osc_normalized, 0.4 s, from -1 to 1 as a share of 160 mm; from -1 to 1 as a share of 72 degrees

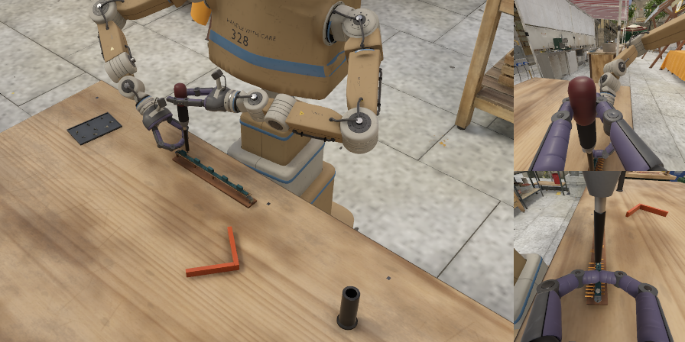R 361 -104 57, 13 86 -50, 99 -14 1, 0, tips 0 -6 129, 0 5 130. L 341 -94 244, 13 -98 -11, -99 -14 2, 16, tips 0 -6 151, 0 -39 157. Base. Camera 1352 844 1178, -61 -42 -67, -56 83 -1

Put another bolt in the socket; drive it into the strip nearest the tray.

[0.000, 0.000, 0.000, 0.000, 0.000, 0.000, 1.00, 0.000, 0.000, 0.000, 0.000, 0.000, 0.000, 0.009, 0.020, -0.045, 0.000, 0.000, 0.000, 0.98, 0.000, 0.000, 0.000, 0.000, 0.000, 0.000, 0.000, 0.000, 0.000]
